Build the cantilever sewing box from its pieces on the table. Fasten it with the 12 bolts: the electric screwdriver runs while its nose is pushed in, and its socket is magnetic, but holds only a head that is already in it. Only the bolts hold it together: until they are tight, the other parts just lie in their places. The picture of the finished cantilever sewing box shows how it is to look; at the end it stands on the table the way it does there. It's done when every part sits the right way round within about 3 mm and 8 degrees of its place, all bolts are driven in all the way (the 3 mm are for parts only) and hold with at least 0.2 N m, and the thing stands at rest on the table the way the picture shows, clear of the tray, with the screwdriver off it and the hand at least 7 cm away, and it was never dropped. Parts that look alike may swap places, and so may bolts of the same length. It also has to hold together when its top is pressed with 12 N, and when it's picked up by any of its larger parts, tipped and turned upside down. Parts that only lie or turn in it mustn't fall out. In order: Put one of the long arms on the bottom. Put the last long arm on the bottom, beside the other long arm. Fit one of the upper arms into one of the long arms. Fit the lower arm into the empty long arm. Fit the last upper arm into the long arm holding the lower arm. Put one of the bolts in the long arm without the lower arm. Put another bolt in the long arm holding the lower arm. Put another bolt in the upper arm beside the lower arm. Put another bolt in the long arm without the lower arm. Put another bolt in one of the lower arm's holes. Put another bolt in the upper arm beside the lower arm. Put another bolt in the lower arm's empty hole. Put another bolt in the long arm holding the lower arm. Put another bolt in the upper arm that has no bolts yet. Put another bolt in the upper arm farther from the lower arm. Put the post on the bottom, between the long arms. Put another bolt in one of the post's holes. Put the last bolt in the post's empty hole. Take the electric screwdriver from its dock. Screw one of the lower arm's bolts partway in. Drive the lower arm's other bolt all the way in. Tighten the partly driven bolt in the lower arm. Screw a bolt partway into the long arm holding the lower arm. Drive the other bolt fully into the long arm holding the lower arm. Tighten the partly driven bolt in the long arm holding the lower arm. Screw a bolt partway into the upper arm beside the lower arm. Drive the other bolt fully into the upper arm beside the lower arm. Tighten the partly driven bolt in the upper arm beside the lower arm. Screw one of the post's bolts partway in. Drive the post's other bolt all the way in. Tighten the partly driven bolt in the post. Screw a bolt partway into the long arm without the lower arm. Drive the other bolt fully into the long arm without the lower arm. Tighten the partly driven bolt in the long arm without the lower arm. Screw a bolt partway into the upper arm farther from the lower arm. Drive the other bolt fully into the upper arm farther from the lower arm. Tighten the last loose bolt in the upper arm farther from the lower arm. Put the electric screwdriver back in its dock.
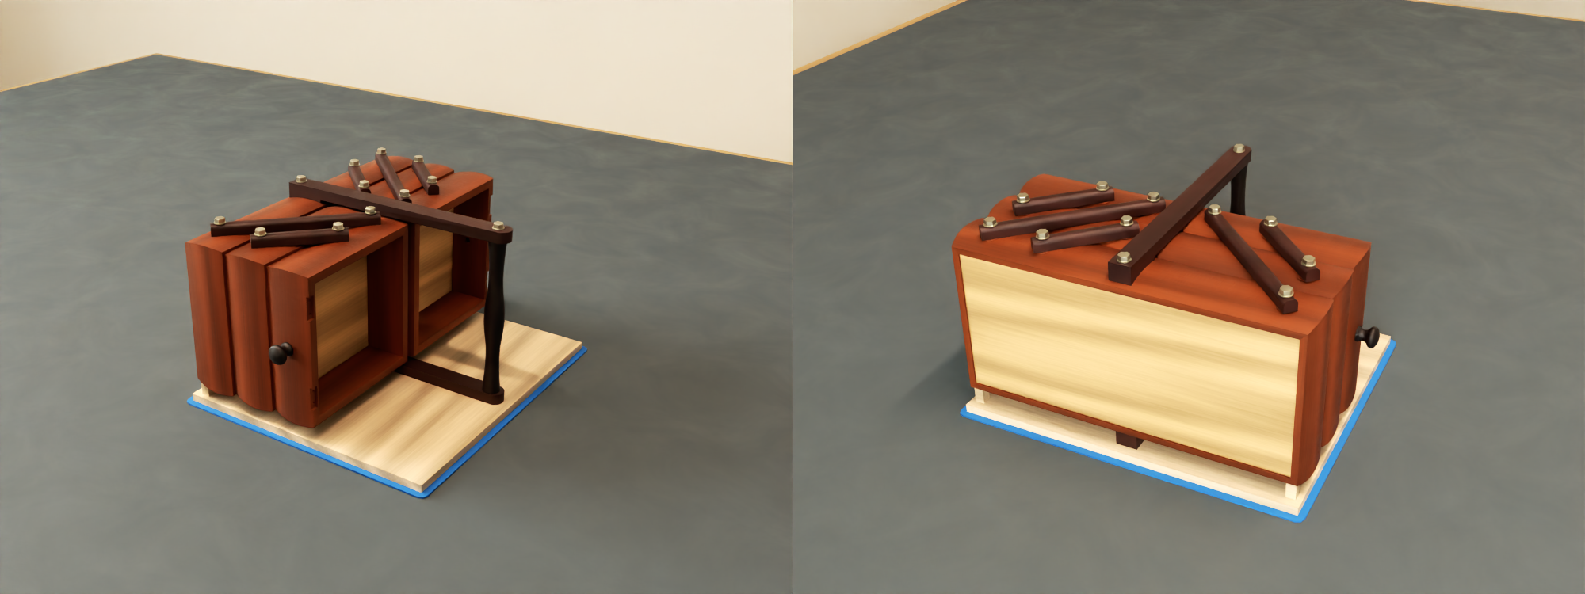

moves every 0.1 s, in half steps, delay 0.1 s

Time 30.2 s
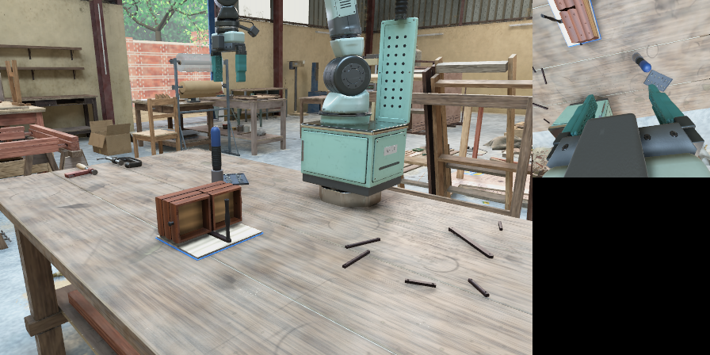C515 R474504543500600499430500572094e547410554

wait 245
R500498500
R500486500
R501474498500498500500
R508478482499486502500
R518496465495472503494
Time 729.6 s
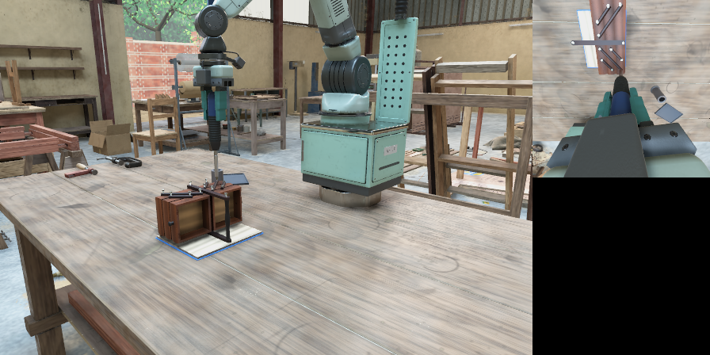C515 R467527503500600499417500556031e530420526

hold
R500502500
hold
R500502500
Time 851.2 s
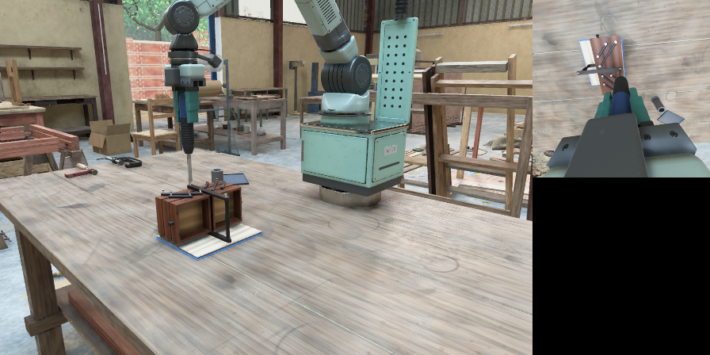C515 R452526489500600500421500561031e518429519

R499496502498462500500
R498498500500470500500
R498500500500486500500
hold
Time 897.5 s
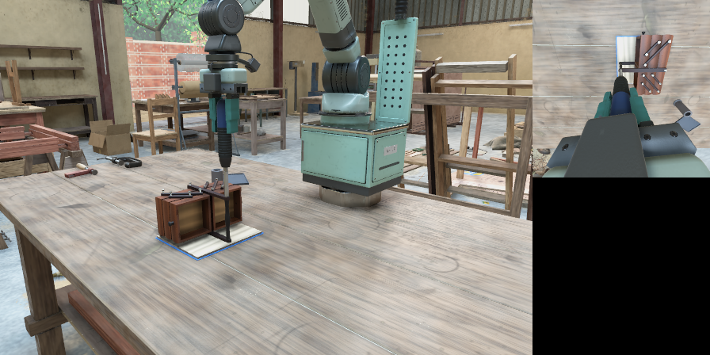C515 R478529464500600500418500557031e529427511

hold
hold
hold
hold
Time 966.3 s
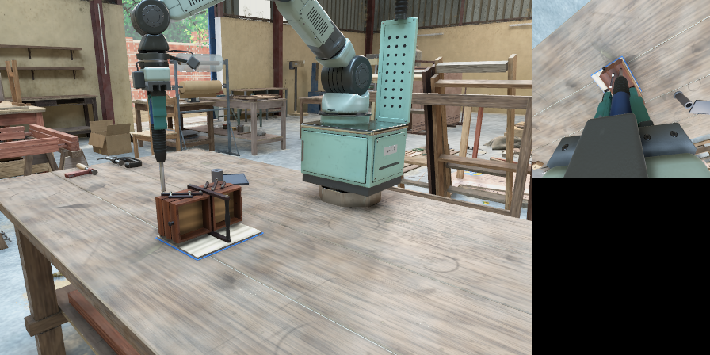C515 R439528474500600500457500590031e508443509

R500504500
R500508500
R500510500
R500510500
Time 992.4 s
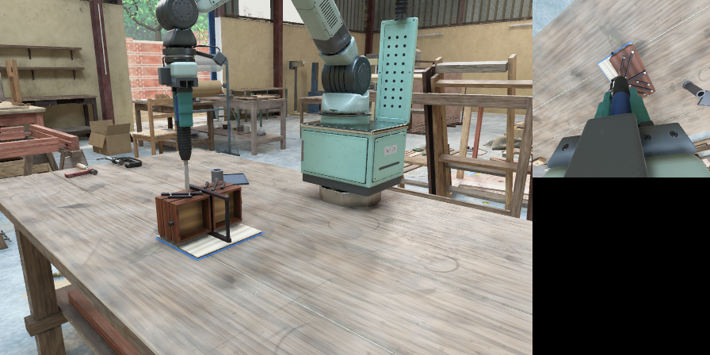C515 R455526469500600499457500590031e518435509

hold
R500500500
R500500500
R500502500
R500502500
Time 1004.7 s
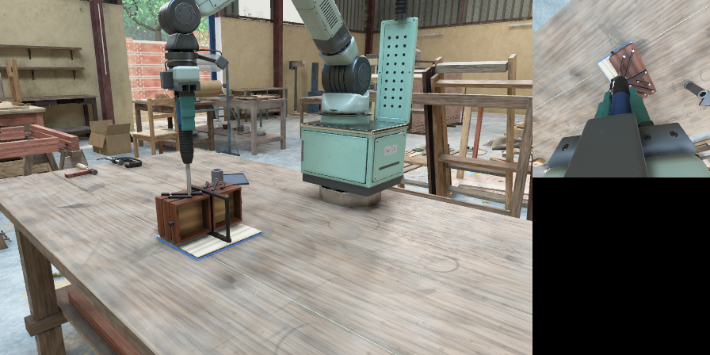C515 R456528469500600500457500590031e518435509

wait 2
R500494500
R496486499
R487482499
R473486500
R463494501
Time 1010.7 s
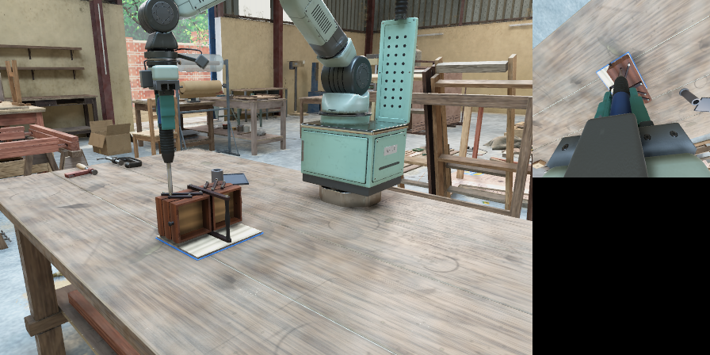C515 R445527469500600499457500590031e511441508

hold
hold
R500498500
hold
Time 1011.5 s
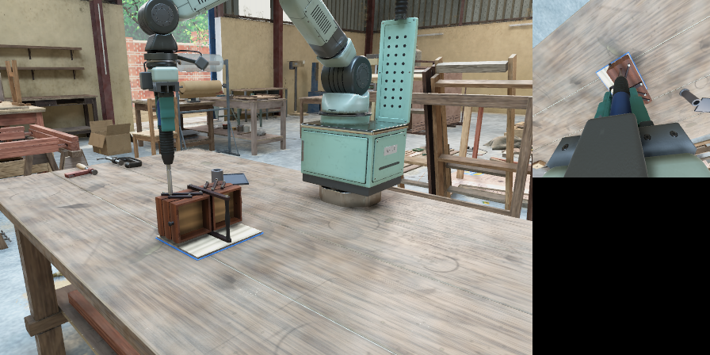C515 R445528469500600499457501590031e511441508

R500502500
R500506500
R500508500
R500510500
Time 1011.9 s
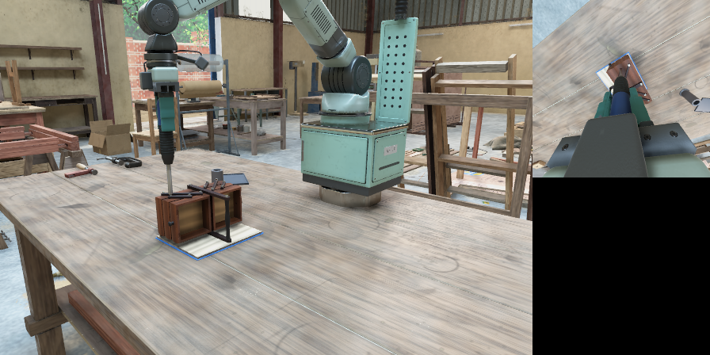C515 R445528469500600499457500590031e511441508

R500510500
hold
hold
hold
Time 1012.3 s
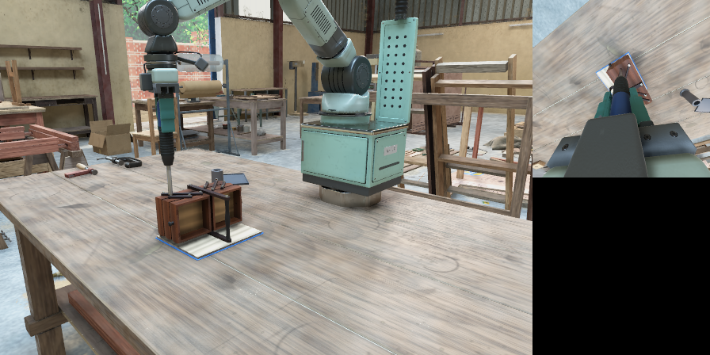C515 R445529469500600500457500590031e510442508

hold
hold
hold
hold
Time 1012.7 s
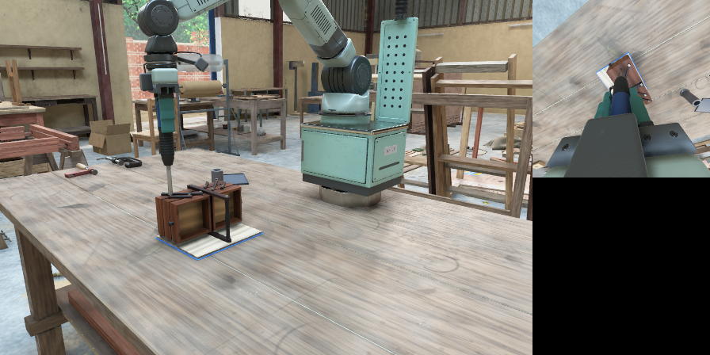C515 R444529469500600499457501590031e510442508

hold
R500504500
R500500500
R502496500
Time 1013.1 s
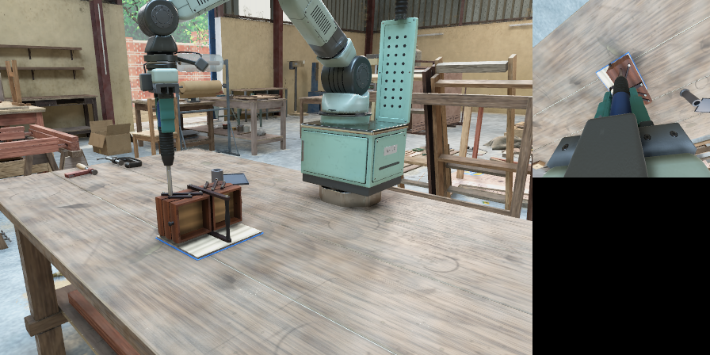C515 R444529469500600500457500590031e510442507

R502494500
R500494500
R500492500
hold
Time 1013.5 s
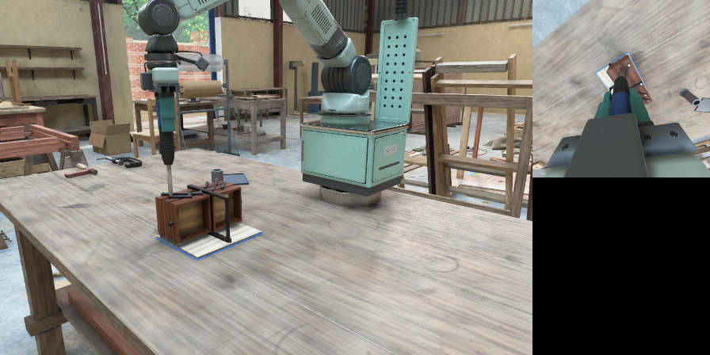C515 R445528469500600500457500590031e511441508

hold
hold
hold
hold
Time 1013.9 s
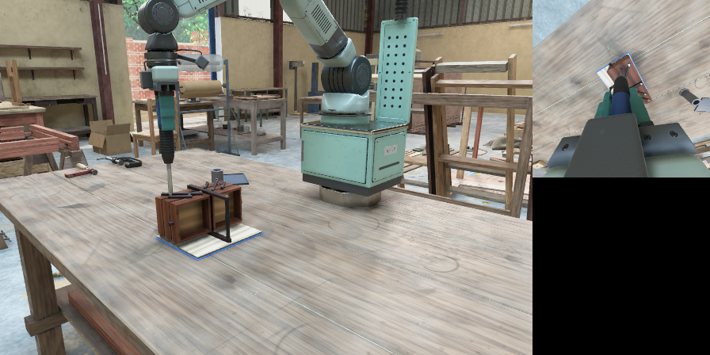C515 R445528469500600499457500590031e511441508

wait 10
R500500500
R500502500
R500504500
hold
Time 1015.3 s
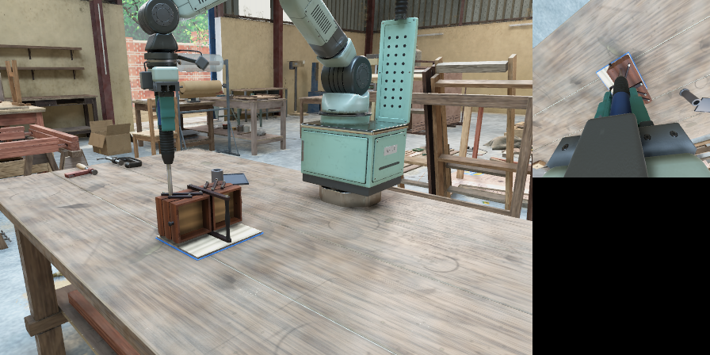C515 R445528469500600500457500590031e511441508

hold
hold
hold
hold
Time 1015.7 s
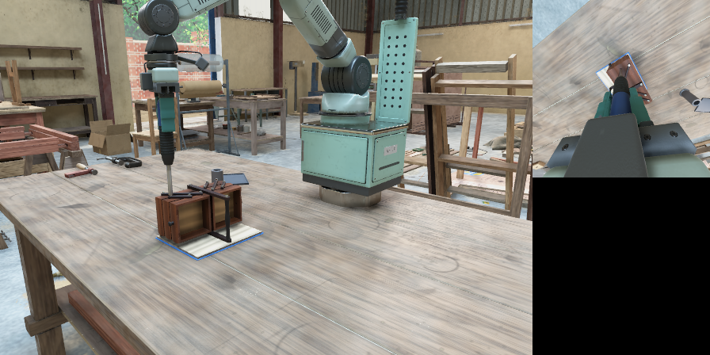C515 R445528469500600500457500590031e511441508

hold
hold
R500500500
R500504500
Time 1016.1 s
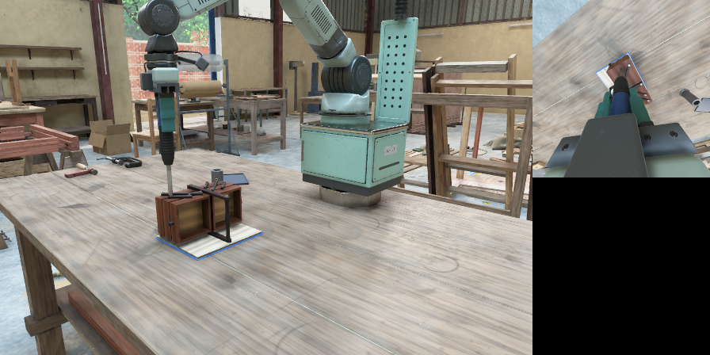C515 R445528469500600500457500590031e511441508

R500508500
R500510500
R500510500
hold
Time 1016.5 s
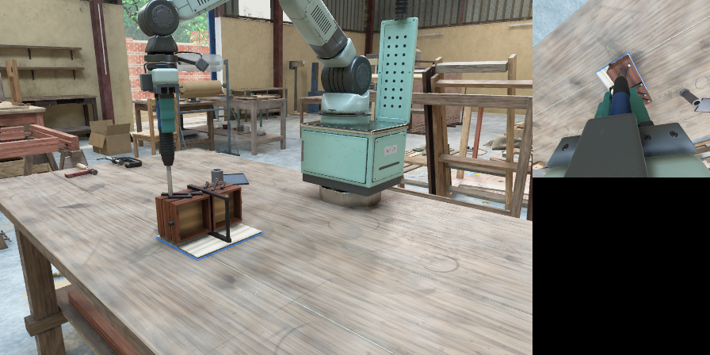C515 R445529469500600500457500590031e510442507

hold
hold
hold
hold
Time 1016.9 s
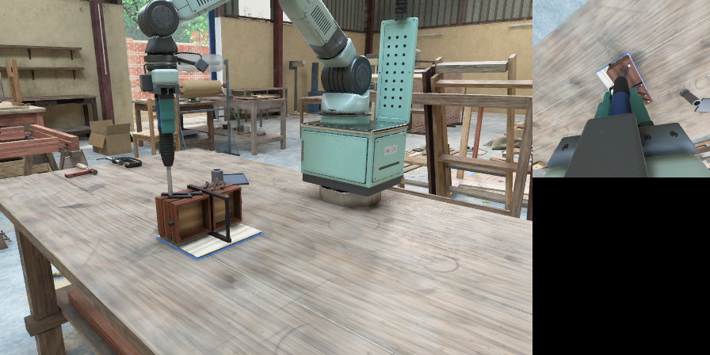C515 R445529469500600500457500590031e510442507

hold
hold
hold
hold
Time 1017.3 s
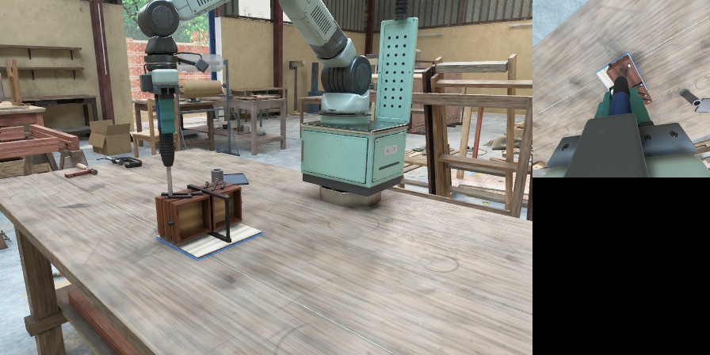C515 R445529469500600500457500590031e510442507

R500502500
R500498500
R500496500
R500496500
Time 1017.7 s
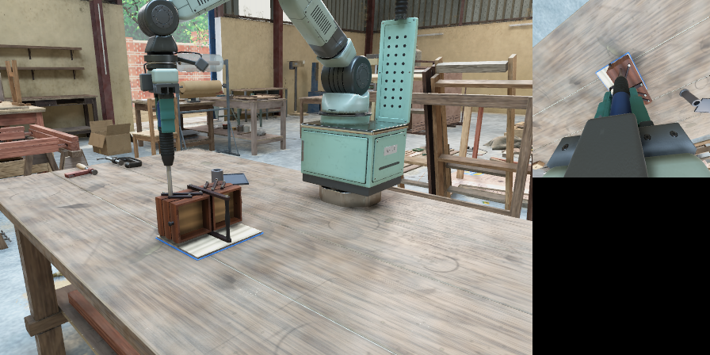C515 R445529468500600500457500590031e510442507

R500494500
R500492500
hold
hold
hold
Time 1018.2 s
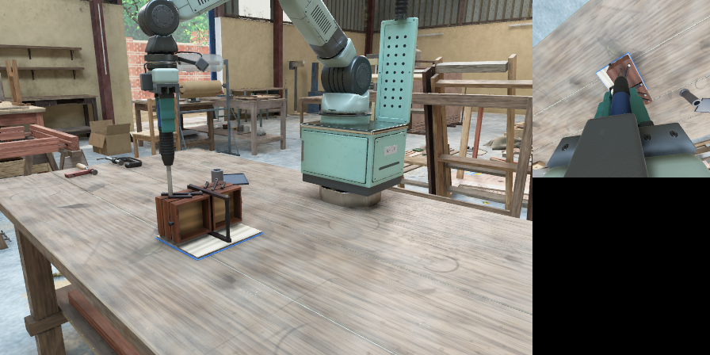C515 R445529469500600500457500590031e511441508

hold
hold
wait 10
R500500500
R500502500
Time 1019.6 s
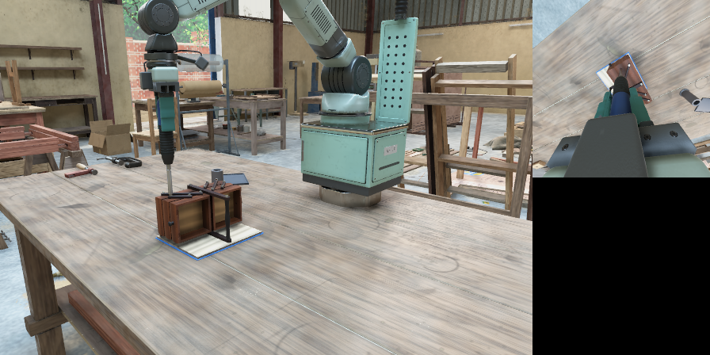C515 R445528469500600499457500590031e511441508

R500504500
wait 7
R500500500
R500504500
R500508500
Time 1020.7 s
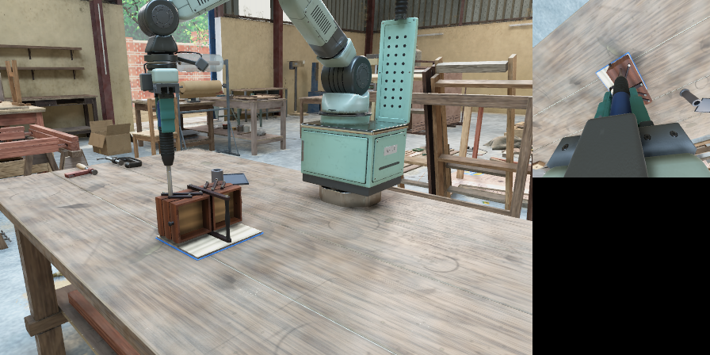C515 R445529469500600500457500590031e510441508

R500510500
hold
hold
hold
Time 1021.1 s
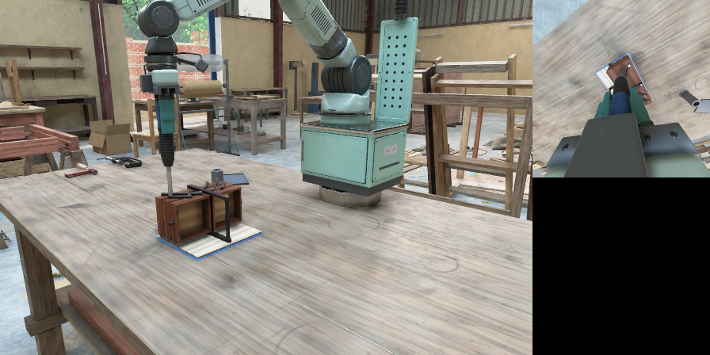C515 R445529468500600500456500590031e510442507

hold
hold
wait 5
R500500500
R500496502
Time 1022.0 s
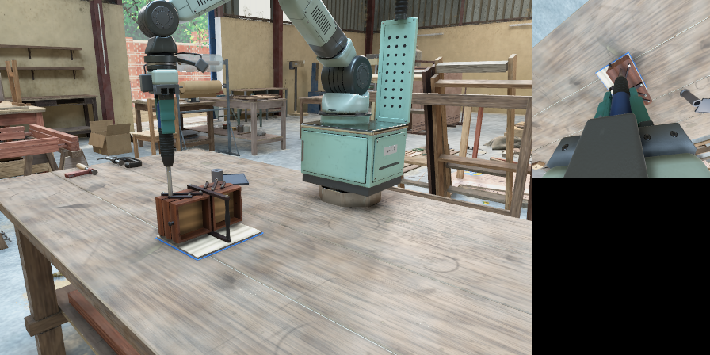C515 R445529469500600500457500590031e510442507

hold
R500500500
hold
hold
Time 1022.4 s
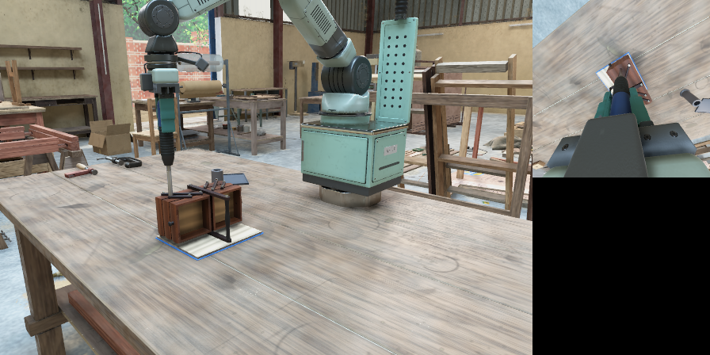C515 R445529469500600499457501590031e510441508

hold
hold
hold
R500498500
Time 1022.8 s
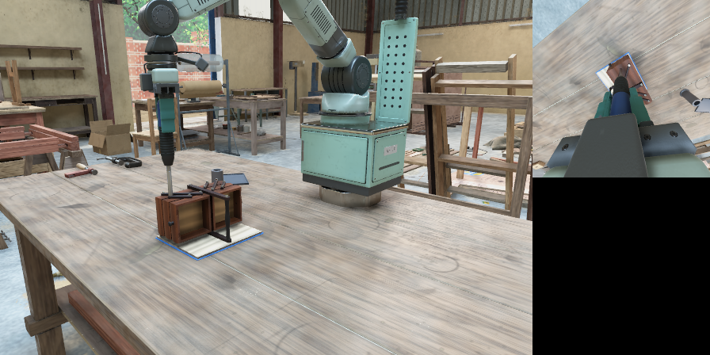C515 R445529469500600500457500590031e510441508

R500494500
R500492500
R500490500
hold
hold
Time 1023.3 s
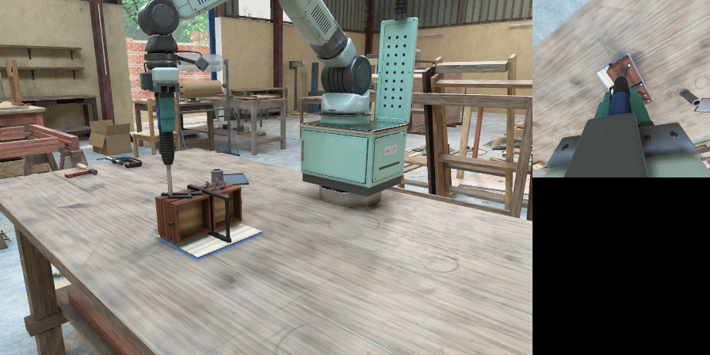C515 R445528469500600499457500590031e511441508

R500498500
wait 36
R500492500
R500480500
R500460502
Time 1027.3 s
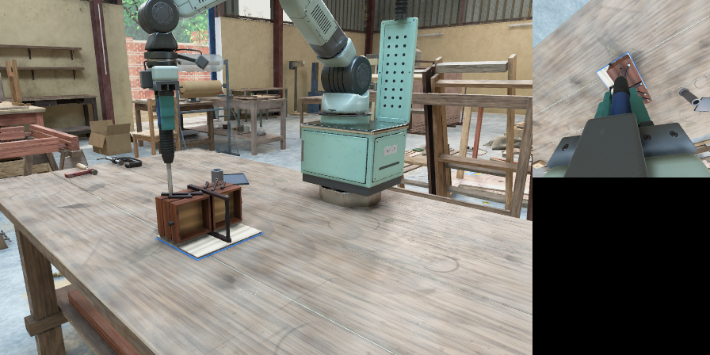C515 R445527469500600499457500590031e511441508

R501440506500502500500
R504436524500510500500
R511452561500524500500
R517476595500538500500
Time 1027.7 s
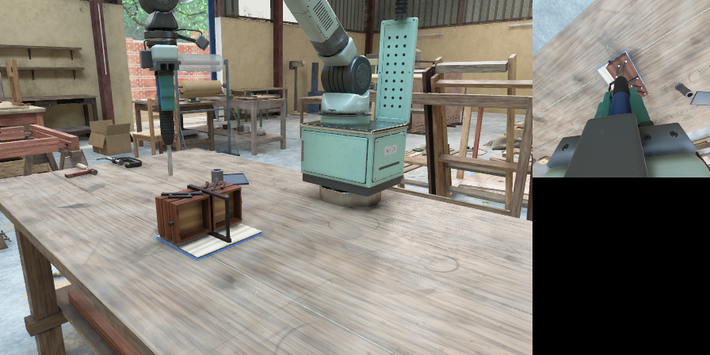C515 R445516472500600500461500592031e513437510

R520496608500544500500
R520508608500544500500
R520510610500544500500
R520510608500544498500
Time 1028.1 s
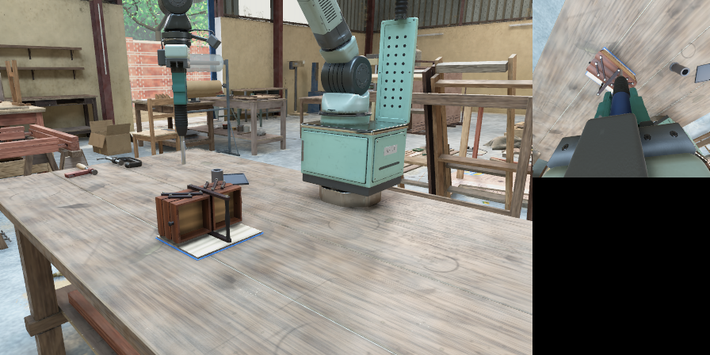C515 R449516494499600499492501600031e520427520

R518510611500544498500
R519510606502542500500
R520510610502544500500
R521510604500544500500
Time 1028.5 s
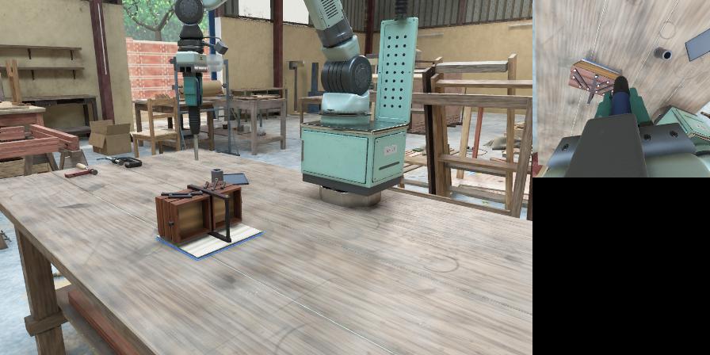C515 R453518518500600499524501597031e524421529

R519508606500544500500
R520508610500544500500
R521512606502542500500
R520522602502542500500
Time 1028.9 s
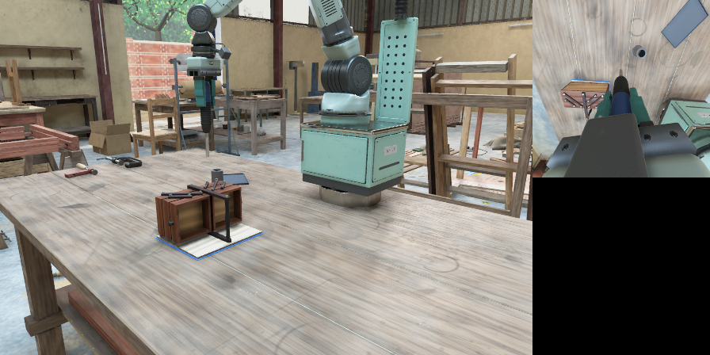C515 R457521540499600499553501585031e526418536

R518542590500536500500
R513562569500526500500
R508576541500516500500
R504576516
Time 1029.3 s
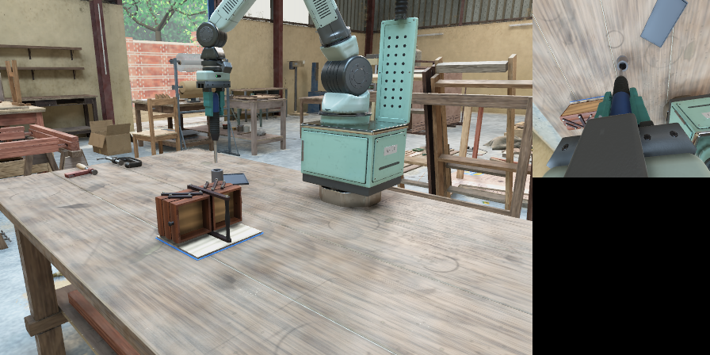C515 R461531558499600500572501570031e522419540

R503572503502502500500
R500564500e456530488
R500556500
R502546500
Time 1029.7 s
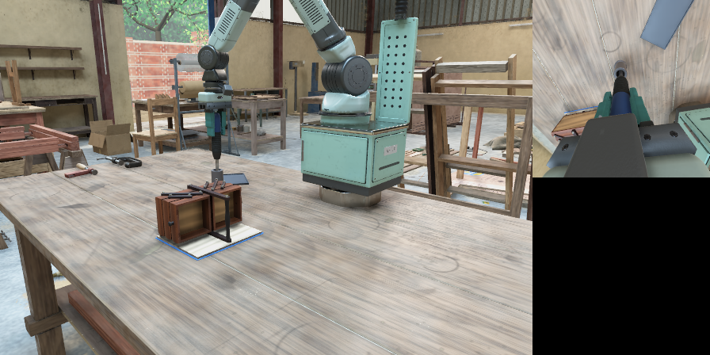C515 R461547559500600500573500568031e512425539

R500534500
R498522499
R498512500
R500508500
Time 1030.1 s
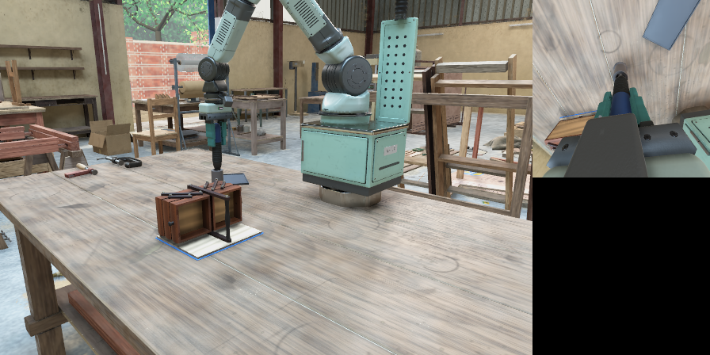C515 R461554559500600500573500568031e506429538

R500508500
R500508500
R500508500
R500506498
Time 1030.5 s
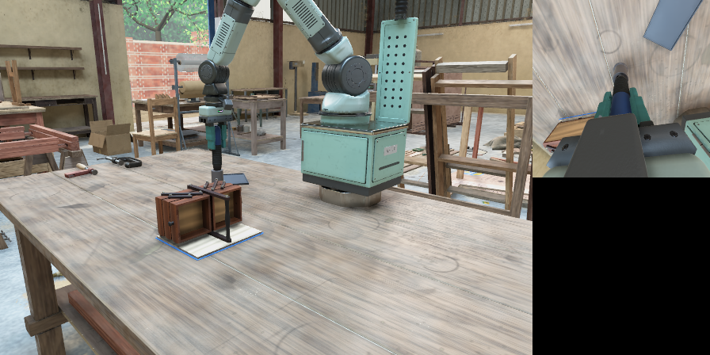C515 R461556559499600500573500568031e505430539

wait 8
R502500500
R502502500
hold
R500498500
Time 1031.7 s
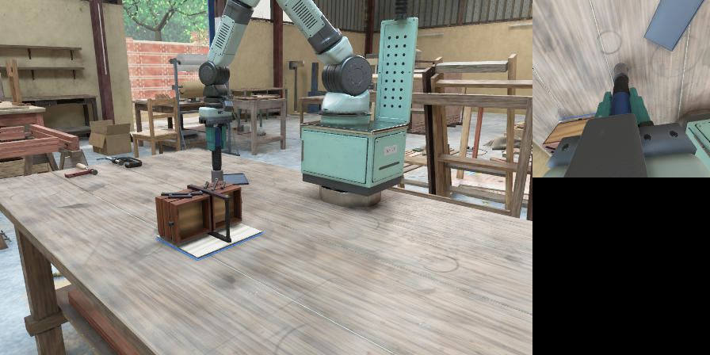C515 R461556558499600501573500568031e504431539

hold
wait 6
R502500500500500500519
hold
hold
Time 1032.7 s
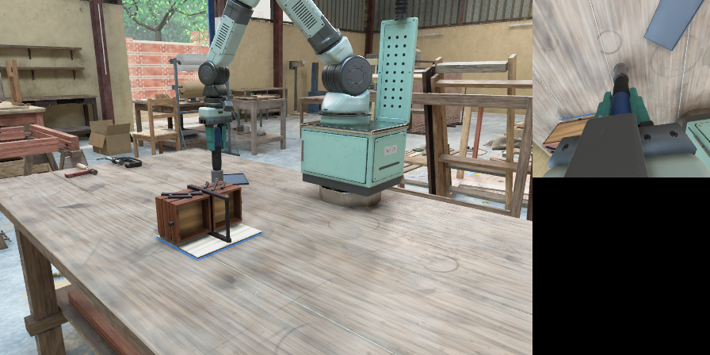C515 R461556558499600501573500568031e504431539

hold
hold
hold
R500498500
R500484500
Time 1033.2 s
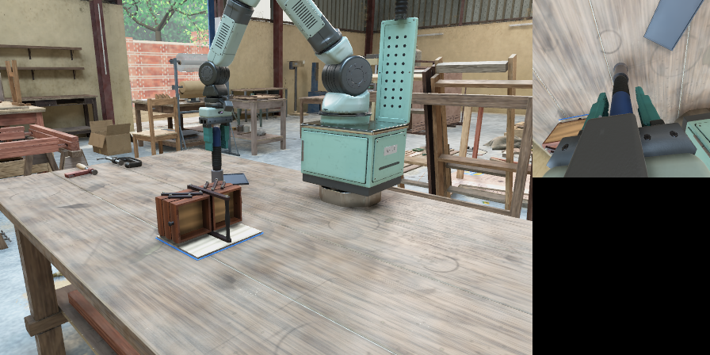C515 R461556558499600501573500568050e504431539

R500466500
R500446500
R498436500
R498432500
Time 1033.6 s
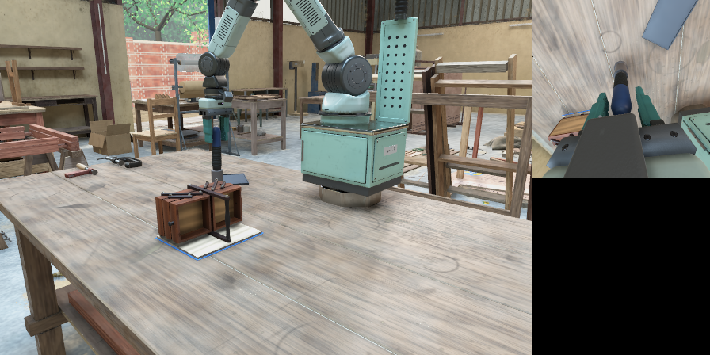C515 R461548558499600500573500568050e509427538

R500434502500500498500
R502446501
R500454500
R500464500
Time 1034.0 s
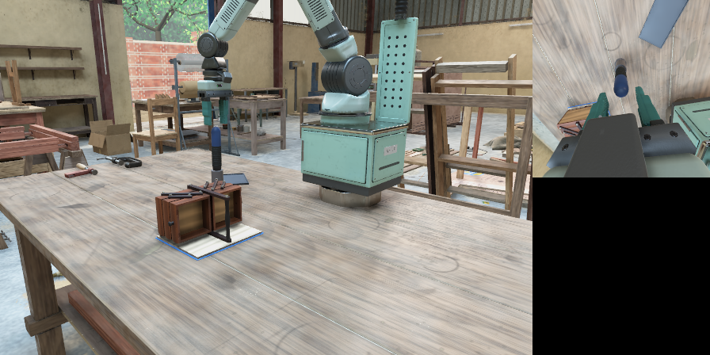C515 R461535559500600500573500568050e517422539

R500470500
R500480500
R500486500
hold
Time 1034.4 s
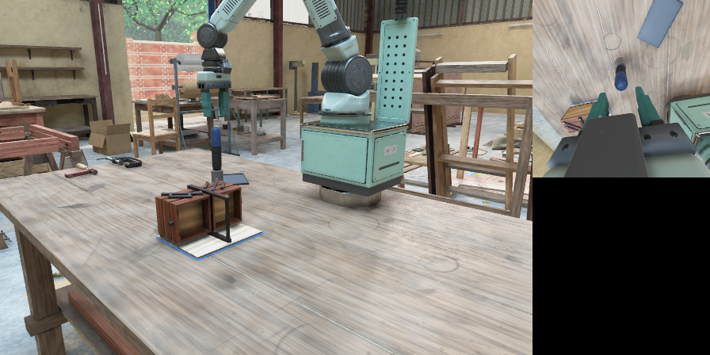C515 R461530558500600500573500568050e522419540

hold
hold
hold
hold
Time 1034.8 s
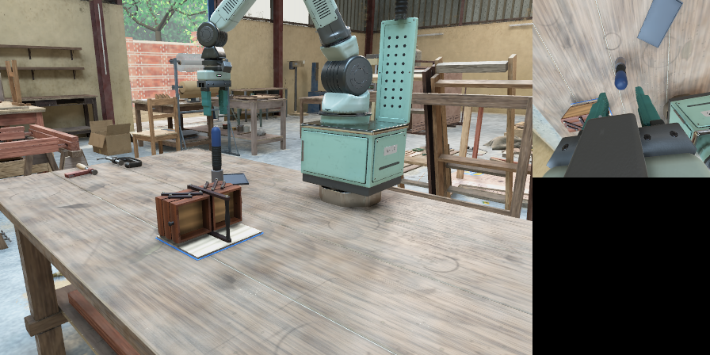C515 R461529558500600500573500568050e522419540

hold
hold
hold
hold
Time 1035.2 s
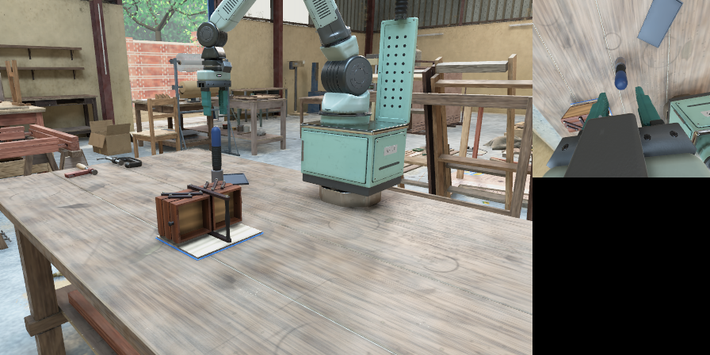C515 R461529558500600500573500568050e522419540

done
